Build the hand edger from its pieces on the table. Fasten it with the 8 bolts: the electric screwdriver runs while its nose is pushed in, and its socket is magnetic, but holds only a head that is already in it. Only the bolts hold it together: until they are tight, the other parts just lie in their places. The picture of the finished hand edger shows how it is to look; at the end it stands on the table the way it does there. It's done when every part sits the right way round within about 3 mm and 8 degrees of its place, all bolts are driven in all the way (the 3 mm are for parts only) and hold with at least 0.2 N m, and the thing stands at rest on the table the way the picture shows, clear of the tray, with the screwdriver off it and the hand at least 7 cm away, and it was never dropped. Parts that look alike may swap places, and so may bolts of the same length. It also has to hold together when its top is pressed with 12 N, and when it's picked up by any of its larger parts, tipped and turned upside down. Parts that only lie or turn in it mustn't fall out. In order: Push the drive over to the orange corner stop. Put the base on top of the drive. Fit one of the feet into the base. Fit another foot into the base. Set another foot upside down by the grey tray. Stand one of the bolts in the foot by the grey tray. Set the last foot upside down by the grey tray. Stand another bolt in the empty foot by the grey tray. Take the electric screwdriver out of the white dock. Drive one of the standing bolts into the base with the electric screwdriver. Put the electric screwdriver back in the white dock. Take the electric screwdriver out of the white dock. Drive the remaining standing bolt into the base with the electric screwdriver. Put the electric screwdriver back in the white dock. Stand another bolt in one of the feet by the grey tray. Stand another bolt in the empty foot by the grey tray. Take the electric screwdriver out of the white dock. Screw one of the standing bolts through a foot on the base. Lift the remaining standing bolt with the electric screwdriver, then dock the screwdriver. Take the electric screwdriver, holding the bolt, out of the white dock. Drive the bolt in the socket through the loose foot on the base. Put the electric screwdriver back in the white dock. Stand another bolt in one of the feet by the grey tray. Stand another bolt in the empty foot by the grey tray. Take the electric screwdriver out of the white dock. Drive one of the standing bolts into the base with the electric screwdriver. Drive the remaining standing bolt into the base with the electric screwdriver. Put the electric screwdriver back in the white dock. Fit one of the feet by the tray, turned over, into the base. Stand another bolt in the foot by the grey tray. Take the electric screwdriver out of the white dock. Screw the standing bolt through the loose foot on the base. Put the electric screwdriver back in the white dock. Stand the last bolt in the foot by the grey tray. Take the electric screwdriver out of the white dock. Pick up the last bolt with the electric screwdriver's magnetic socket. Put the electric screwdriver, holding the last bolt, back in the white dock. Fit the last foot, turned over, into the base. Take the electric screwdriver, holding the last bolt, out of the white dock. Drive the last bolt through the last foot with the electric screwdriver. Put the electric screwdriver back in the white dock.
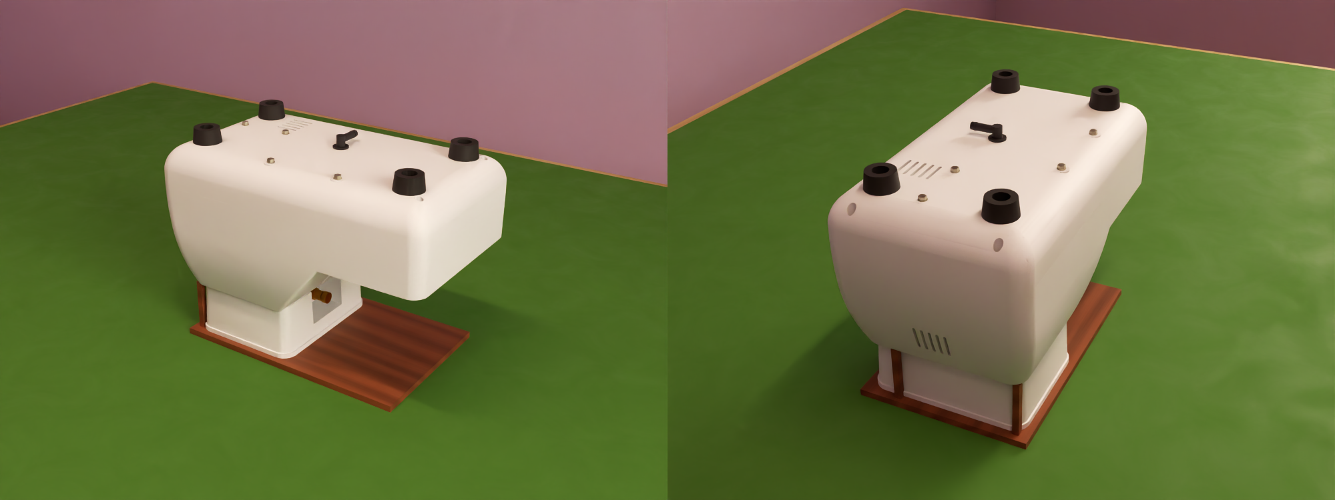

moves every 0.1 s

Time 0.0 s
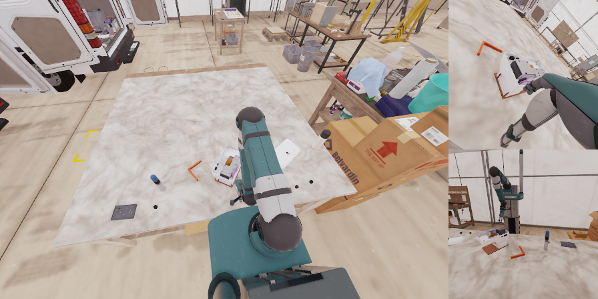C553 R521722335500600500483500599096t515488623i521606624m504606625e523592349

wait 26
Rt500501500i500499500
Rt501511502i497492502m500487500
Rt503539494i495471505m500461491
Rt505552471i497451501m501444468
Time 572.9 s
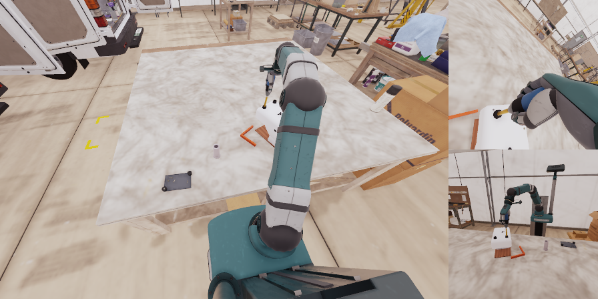C553 R563617441504600492510507599028t515526624i524569625m507569625e547556329

hold
hold
hold
hold
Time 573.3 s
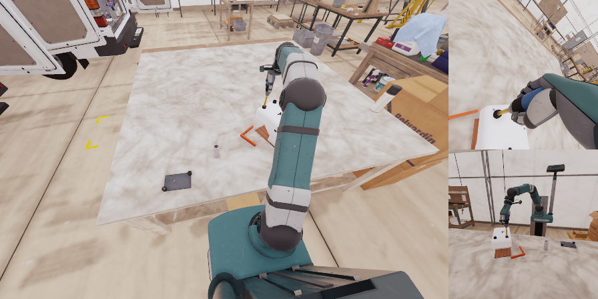C553 R563617441504600492510507599028t515526624i524569625m507569625e547556329

hold
hold
hold
hold
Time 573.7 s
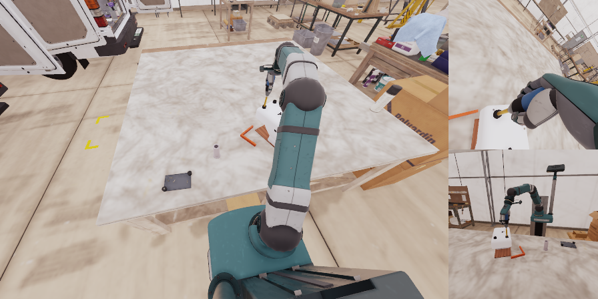C553 R563617441504600492510507599028t516526624i524570625m507569625e547556329

R499506500
hold
hold
hold
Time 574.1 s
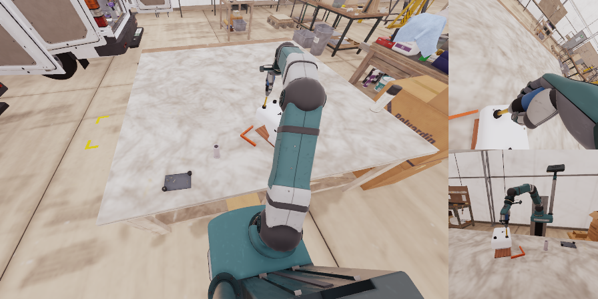C553 R563617441504600493510507599028t516526624i524569625m507569625e547556329

hold
hold
hold
hold
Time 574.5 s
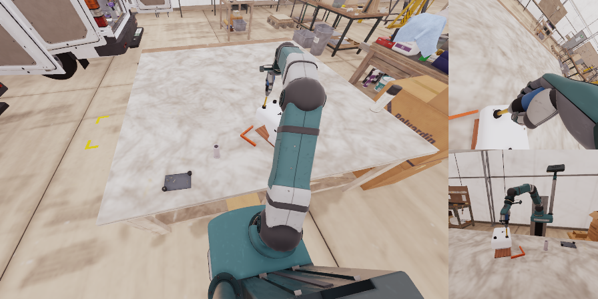C553 R563617441504600492510507599028t516526624i524569625m507569625e547556329

R499504500
R500501499
R500498499
R501497500
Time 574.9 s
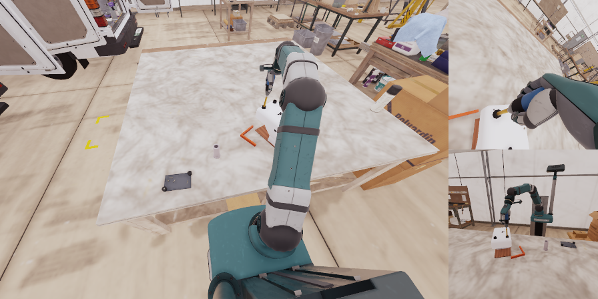C553 R562616441504600492510508599028t516526624i524570625m507569625e547556329

R501497500
R500498500
hold
hold
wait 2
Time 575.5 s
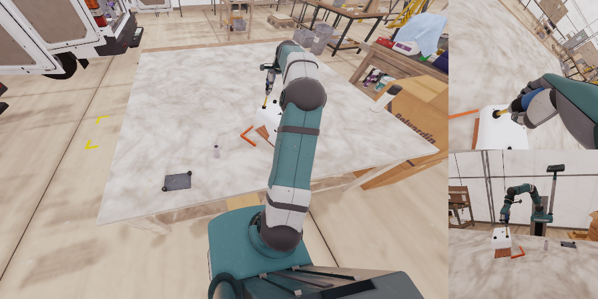C553 R563616440504600491510508599028t516526624i524570625m507569625e547556328

R500497500
R500496500
hold
hold
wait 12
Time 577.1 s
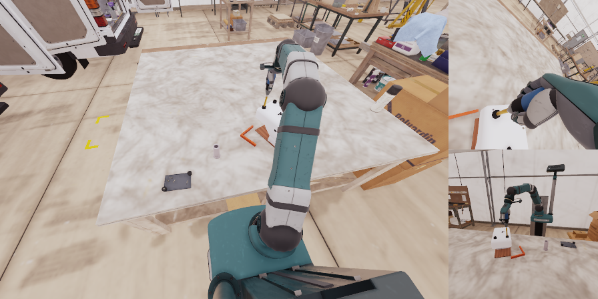C553 R563615441504600492510508599028t516526624i524570625m507569625e547556328

R500500499
R500502499
R500502500
hold
hold
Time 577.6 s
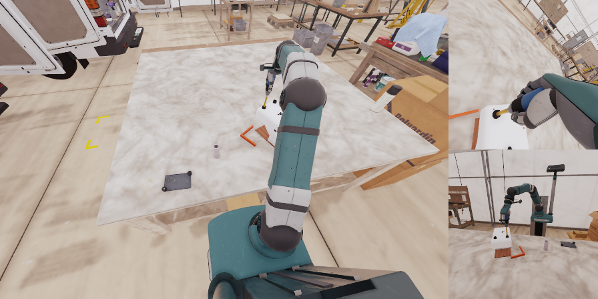C553 R563616441504600491510508599028t516526624i524570625m507569625e547556329

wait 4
R500500501
R500500502
hold
hold
R501499499
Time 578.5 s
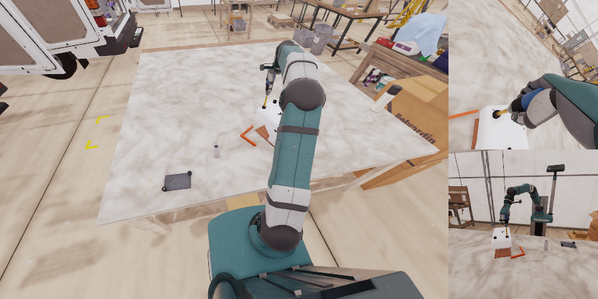C553 R563616441504600491510508599028t516526624i524570625m507569625e547557329

R501499499
R500499498
R499499498t502528490
R499500499
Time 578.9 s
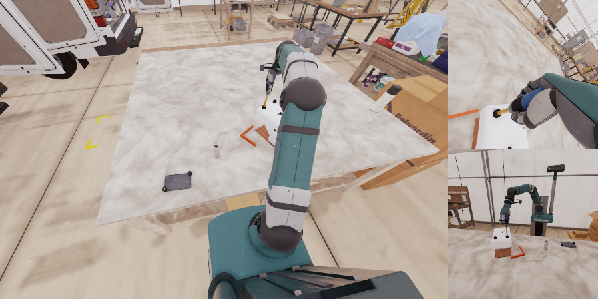C553 R563616440504600492510508599028t516526624i524570625m507569625e547556328

R498500500
hold
R498500501
R499500502
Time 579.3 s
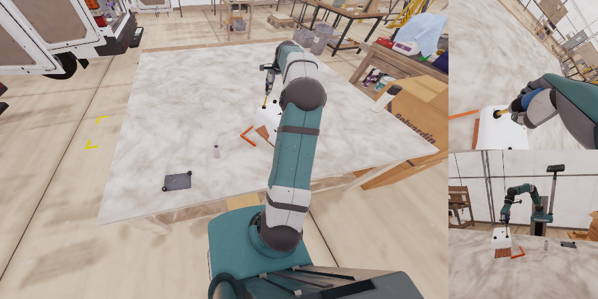C553 R562616441504600492510508599028t516526624i524570625m507569625e547556329

R501500502
hold
R501500500
R502500499
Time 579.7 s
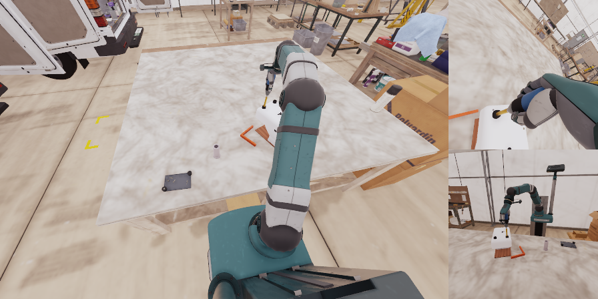C553 R563616441504600491510508599028t516526624i524570625m507569625e547557329

R502500498
R500500498
R499500497
R498500498
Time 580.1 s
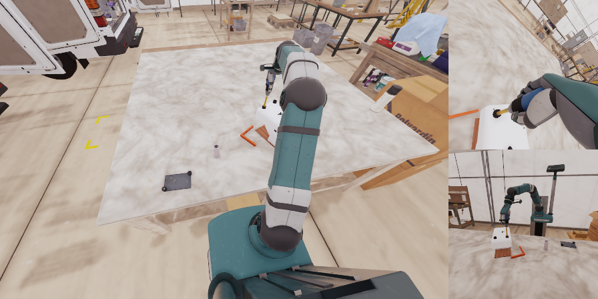C553 R563616440504600492510508599028t516526624i524570625m507569625e547556328

R498500500
R498500501
R498500502
R499500502
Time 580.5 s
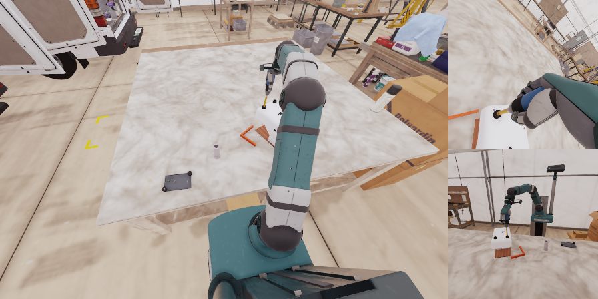C553 R562616441504600492510508599028t516526624i524570625m507569625e547556329

R501500502
R501499501
R501499500
R500499499
hold
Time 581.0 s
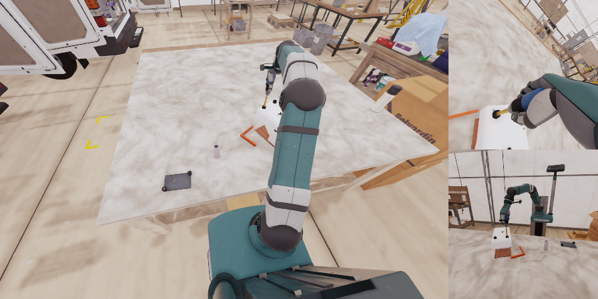C553 R563616441504600491510508599028t516526624i524570625m507569625e547557329

R499500499
hold
hold
Rm499486494
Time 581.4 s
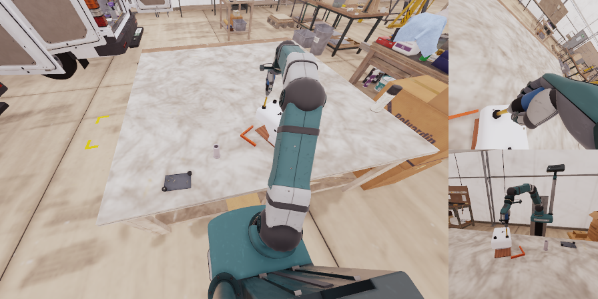C553 R563616441504600492510508599028t516526624i524570625m507569625e547556329

hold
R500501500
R500502500
R500504500
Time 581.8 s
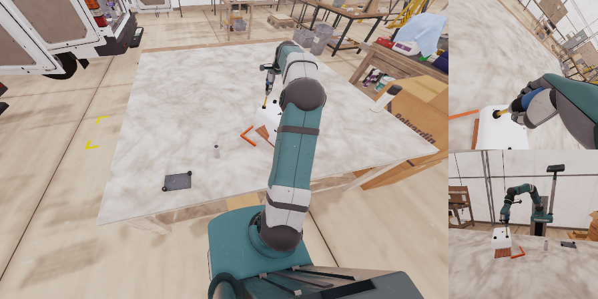C553 R563616441504600492510508599028t516526624i524570625m506569625e547556329

R500505500t502528490
hold
R500504500
R500505500m500486495
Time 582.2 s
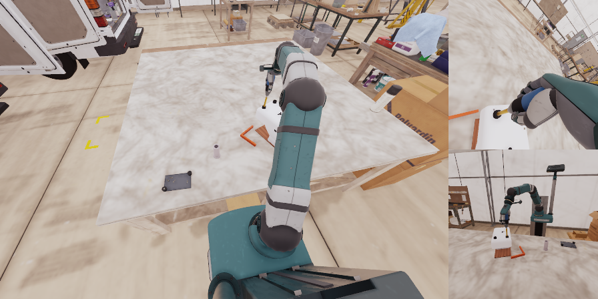C553 R563617441504600492510508599028t516526624i524570625m506569624e547556329

R500505500
hold
R500505500
hold
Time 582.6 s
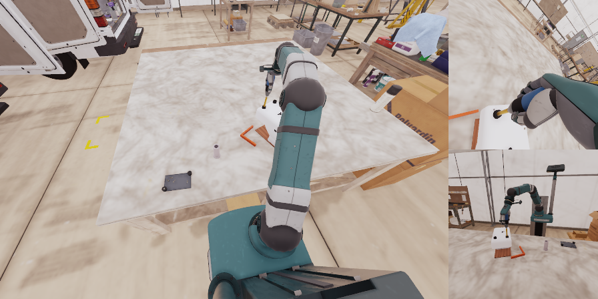C553 R563617441504600492510507599028t516526624i524570625m506569625e547556329

hold
hold
R500505500
hold
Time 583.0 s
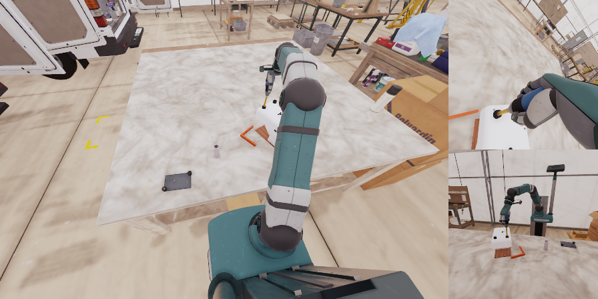C553 R563617441504600492510507599028t516526624i524570625m506569625e547556329

hold
hold
hold
hold
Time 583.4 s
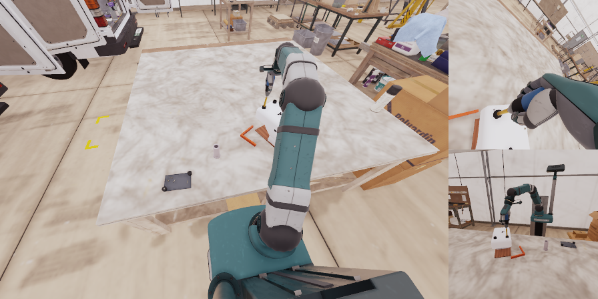C553 R563618441504600492510507599028t516526624i524570625m506569625e547556329

hold
hold
R500505500
hold
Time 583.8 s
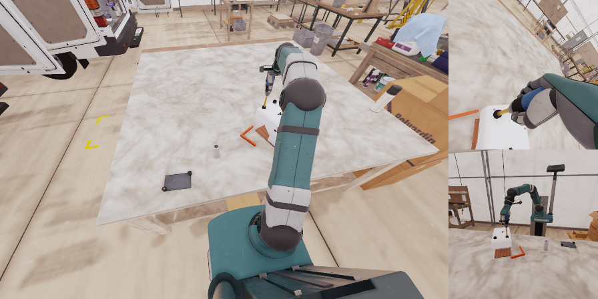C553 R563618441504600492510507599028t516526624i524570625m506569625e547556329

R500505500
hold
R500505500
hold
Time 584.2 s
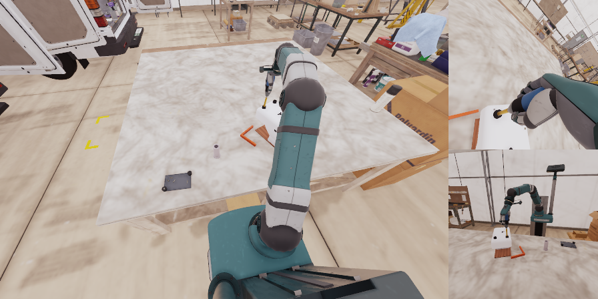C553 R563618441504600492510507599028t516526624i524570625m506569625e547557329

R500505500
hold
R500505500
R500506500
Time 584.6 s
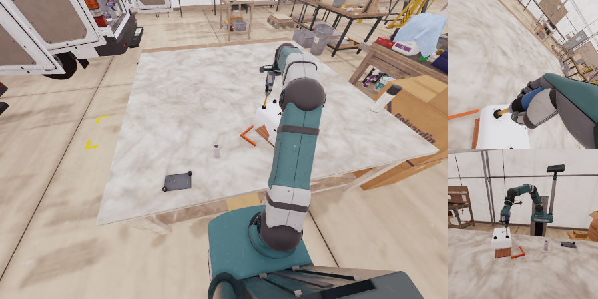C553 R563618441504600492510507599028t516526624i524570625m506569625e547557329

hold
hold
hold
hold
